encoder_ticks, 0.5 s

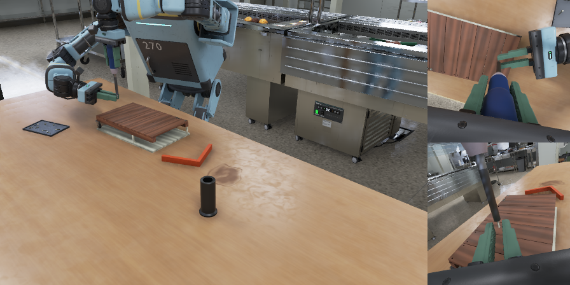R joints 81 33 -68 87 140 -56 94, 477 4 121, -25 96 -15, 97 25 0, 12. L joints 138 15 -95 93 -71 89 65, 476 16 253, 0 0 -100, -21 -98 0, 34. Torso joints 380. Base. Camera 1590 935 619, -81 -38 -44, -42 91 0
2971,2421,1276,3043,3638,1413,3114,12,3623,2219,963,3108,1240,3056,2784,34,380,0,0,2048

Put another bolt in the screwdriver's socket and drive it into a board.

2978,2440,1307,3023,3596,1347,2995,12,3641,2320,977,3206,1251,3073,2787,20,380,0,0,2048
